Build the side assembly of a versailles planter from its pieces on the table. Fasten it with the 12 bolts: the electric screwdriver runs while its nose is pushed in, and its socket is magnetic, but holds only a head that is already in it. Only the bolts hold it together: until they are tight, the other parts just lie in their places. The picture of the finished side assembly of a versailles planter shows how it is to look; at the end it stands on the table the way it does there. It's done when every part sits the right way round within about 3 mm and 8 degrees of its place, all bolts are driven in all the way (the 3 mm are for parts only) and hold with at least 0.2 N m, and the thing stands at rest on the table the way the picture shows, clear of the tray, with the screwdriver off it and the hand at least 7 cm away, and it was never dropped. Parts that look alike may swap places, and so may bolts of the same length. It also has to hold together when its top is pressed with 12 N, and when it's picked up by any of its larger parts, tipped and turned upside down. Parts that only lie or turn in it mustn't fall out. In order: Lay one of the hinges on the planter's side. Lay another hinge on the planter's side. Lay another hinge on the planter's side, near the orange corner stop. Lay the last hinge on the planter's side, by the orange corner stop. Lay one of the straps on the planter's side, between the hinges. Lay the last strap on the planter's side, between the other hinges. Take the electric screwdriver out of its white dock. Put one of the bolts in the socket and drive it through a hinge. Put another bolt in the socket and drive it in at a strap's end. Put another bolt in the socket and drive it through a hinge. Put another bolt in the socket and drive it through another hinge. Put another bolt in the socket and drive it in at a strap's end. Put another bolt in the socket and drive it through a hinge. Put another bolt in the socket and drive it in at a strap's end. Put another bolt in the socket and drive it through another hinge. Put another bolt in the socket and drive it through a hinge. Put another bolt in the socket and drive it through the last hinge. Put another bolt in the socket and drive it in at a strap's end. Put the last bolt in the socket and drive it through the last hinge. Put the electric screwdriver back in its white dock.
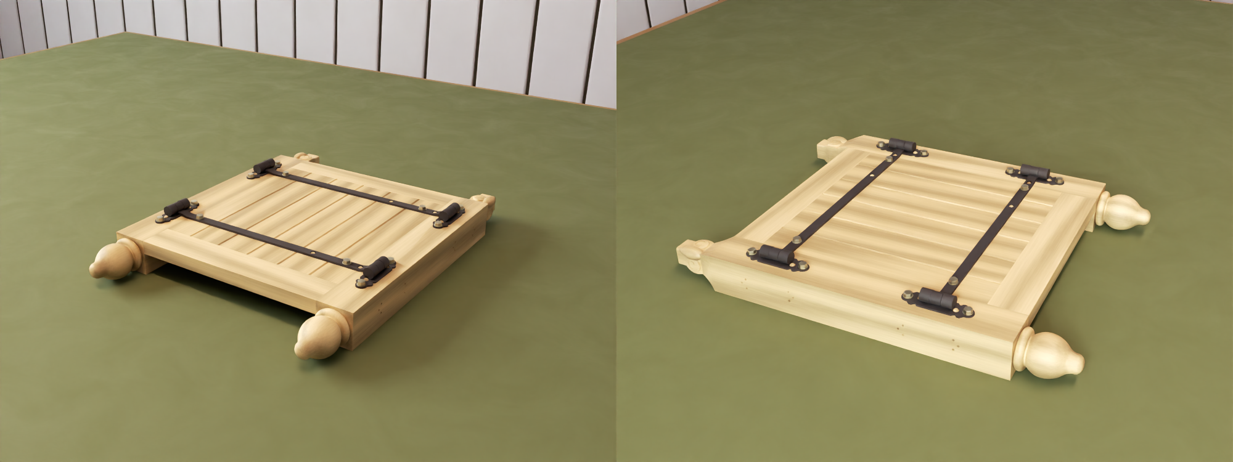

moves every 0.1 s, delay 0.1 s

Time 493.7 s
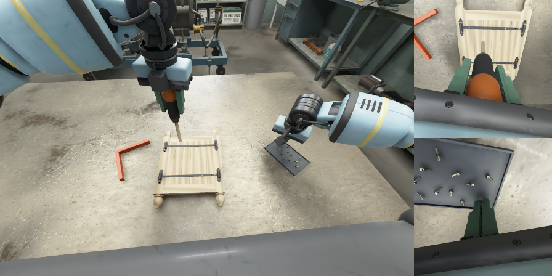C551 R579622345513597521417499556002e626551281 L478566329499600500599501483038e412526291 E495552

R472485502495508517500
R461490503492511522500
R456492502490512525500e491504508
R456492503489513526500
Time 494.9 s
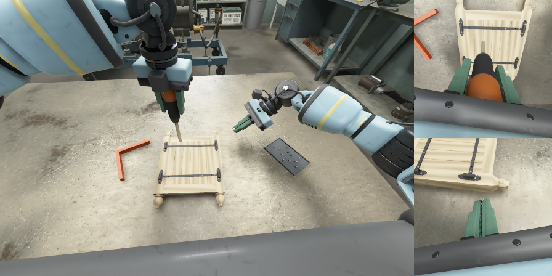C551 R526609348424563483470490595002e609564292 L478567329499600500599501483038e412526291 E495552

R463502496488503512500
R466507495494502507500
R470511495
R474514495
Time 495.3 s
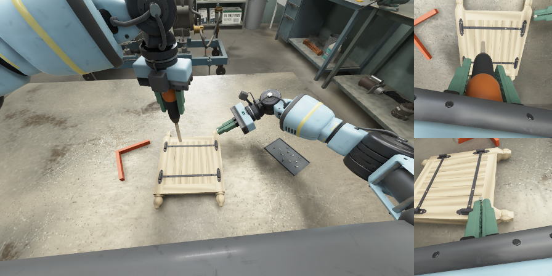C551 R510611346415547477474500597002e599572294 L478567329499600500599501483038e412526291 E495552

R480513495
R487511496
R494509497
R498506499
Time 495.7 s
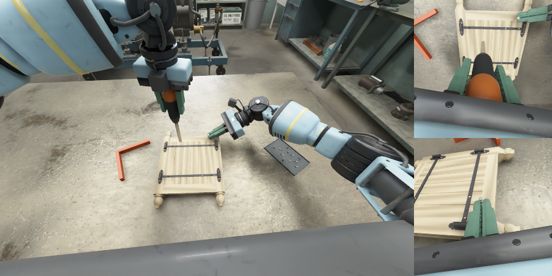C551 R502616344415547477475500597002e593575295 L478567329499600500599501483038e412526291 E495552

R500504500
hold
hold
hold
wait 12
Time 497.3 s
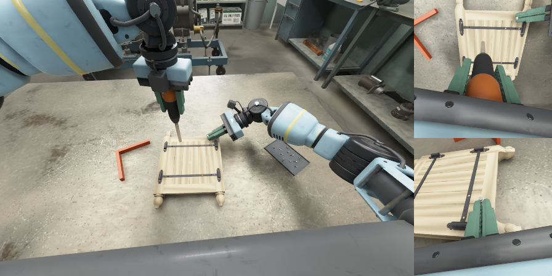C551 R502617344415547478475500597002e593576295 L478567329499600500599501483038e412526291 E495552

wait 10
L502500501
L505501503
L509503506
L514504509
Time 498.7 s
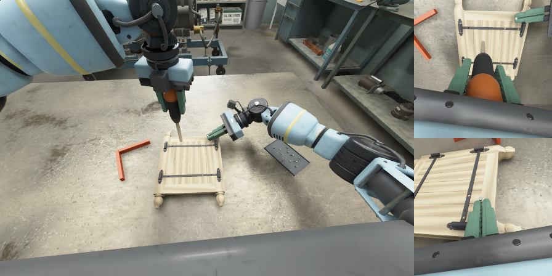C551 R502617344415547478475500597002e593576295 L479567330499600500599501483038e413526292 E495552

L519506511
L522506513
L523507514
L523507514
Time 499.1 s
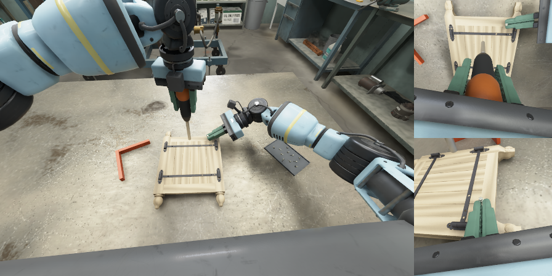C551 R502617344415547478475500597002e593576295 L487570334499600499599501483038e422527294 E495552

L522507513
L521507513
L518506512
L513503509
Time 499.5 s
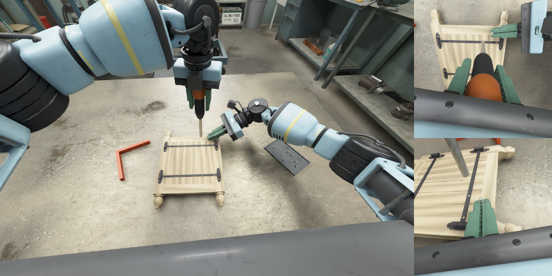C551 R502617344415547478475500597002e593576295 L496573340499600499599501483038e434529296 E495552

L508500506
hold
hold
hold
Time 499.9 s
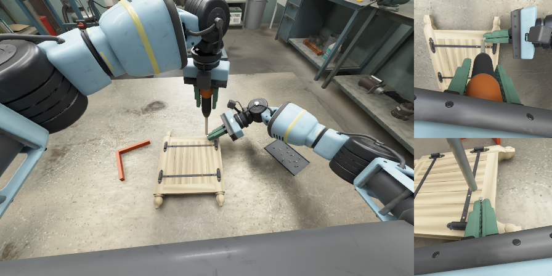C551 R502617344415547478475500597002e593576295 L500574343499600500599501483038e440529296 E495552

hold
hold
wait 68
L500500500500501500500
L501503502500504500500
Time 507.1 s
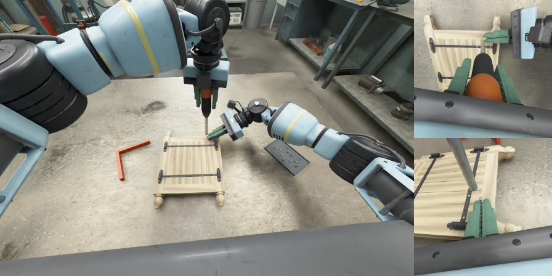C551 R502617344415547478475500597002e593576295 L500574343499600500599501483038e440529296 E495552

L502507503500507500500
L503508503500508500500
L502507503501507500500
L501504502
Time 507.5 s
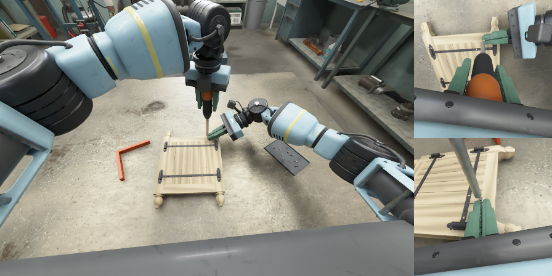C551 R502617344415547478475500597002e593576295 L501577344499600500596501473038e441530297 E495552

L500502500500499500500
L499501500500497500500
L499501500500495500500
L500500500500494500500
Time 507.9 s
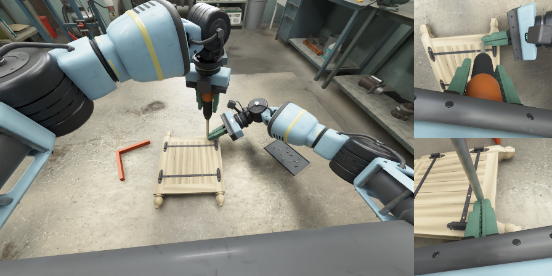C551 R502617344415547478475500597002e593576295 L501578344500600500597501474038e441531297 E495552

L500501500500494500500
L501501500500494500500
L501501501500493500500
L501501501500493500500
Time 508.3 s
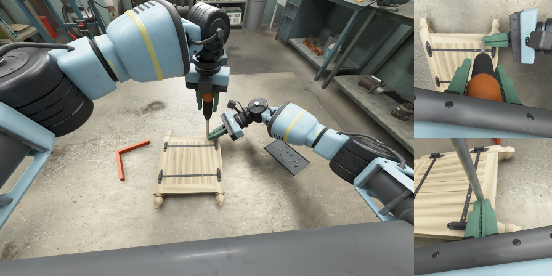C551 R502617344415547478475500597002e593576295 L501578344499600500599501484038e441531297 E495552

L501501501500494500500
L501501501500495500500
hold
L500501501500501499500
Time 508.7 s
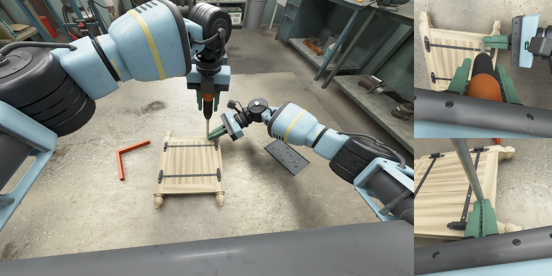C551 R502617344415547478475500597002e593576295 L502578345499600500600501492038e442531297 E495552

L500501501500504499500
L500501501500506500500
L500501500501506500500
L500500500501504500500
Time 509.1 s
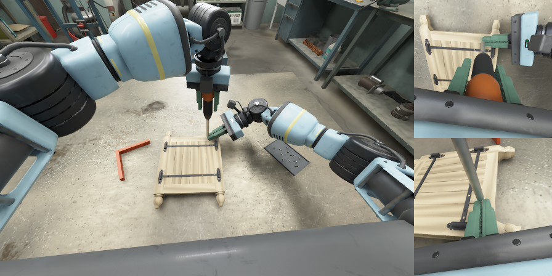C551 R502617344415547478475500597002e593576295 L502578345499600500599501486038e442531297 E495552

L500500501500502500500
L500500501
hold
hold
hold
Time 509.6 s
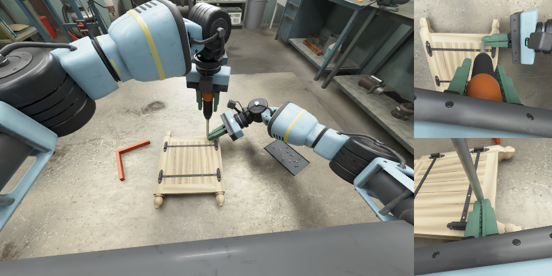C551 R502617344415547478475500597002e593576295 L501578345499600500599501483038e442531297 E495552

hold
hold
hold
hold
hold
hold
hold
L500500500
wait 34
L500500500500499500500
L500500500500495500500
L500500501500491500500
L500500501500489500500
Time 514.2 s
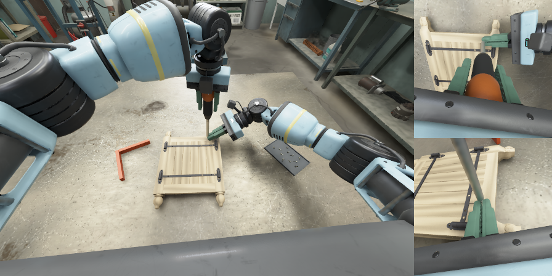C551 R502617344415547478475500597002e593576295 L502578344499600500599501487038e442531297 E495552

L501501500500489500500
L501500500501489500500
L500500500500490500500
L500501501500490499500
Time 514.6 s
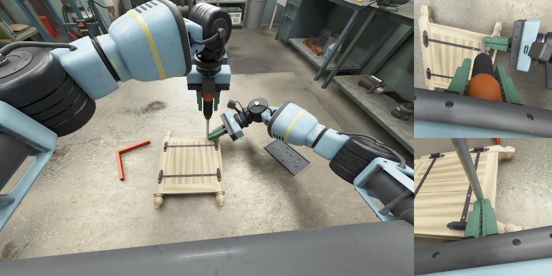C551 R502617344415547478475500597002e593576295 L502578344499600500600501503038e442531297 E495552

L500501501500491499500
hold
hold
L500501500501503500500
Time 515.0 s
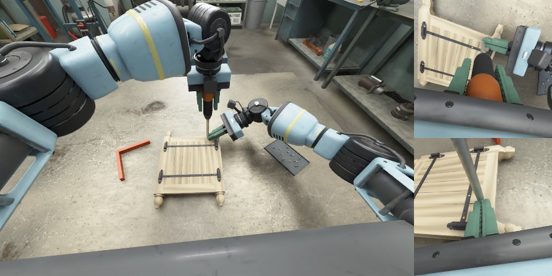C551 R502617344415547478475500597002e593576295 L501578345499600499599501515038e442531297 E495552

L500501500501505500500
L500501501500504500500
hold
L500501501500501500500
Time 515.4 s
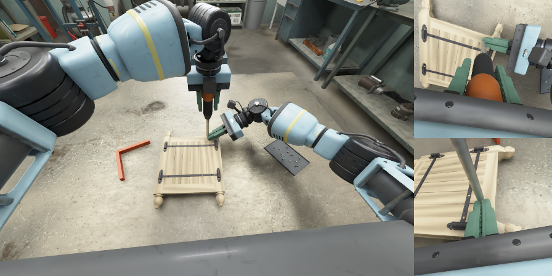C551 R502617344415547478475500597002e593576295 L501578345499600500599501510038e442531297 E495552

hold
hold
hold
hold
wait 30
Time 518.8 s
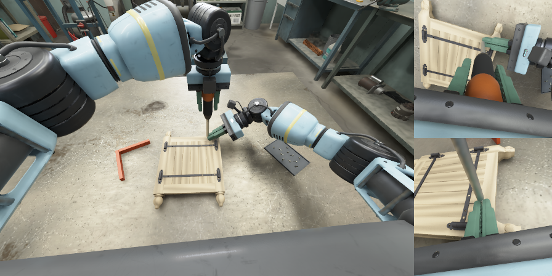C551 R502617344415547478475500597001e593576295 L501578345499600499600501509038e442531297 E495552

hold
hold
R501502499
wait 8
L500501500501497500500
L500501500501492500500
